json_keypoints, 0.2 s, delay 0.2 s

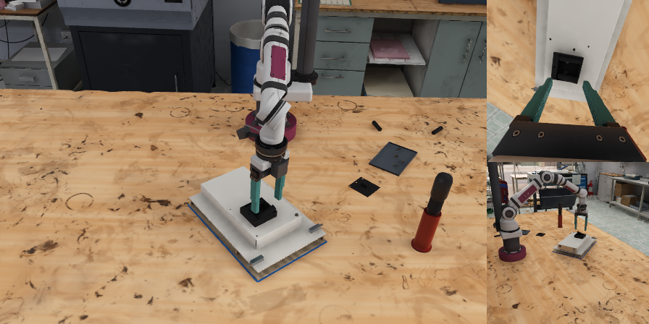R 488 -19 120, -1 -2 -100, -67 74 -1, 62. Camera 1276 -46 815, -80 -3 -60, -4 100 0
{"arm": {"points": [489.3, -16.1, 240.2, 515.0, -48.8, 120.5, 460.3, 11.7, 120.1]}}

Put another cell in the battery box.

{"arm": {"points": [487.3, -13.0, 241.3, 520.5, -37.2, 121.4, 450.9, 5.5, 121.3]}}
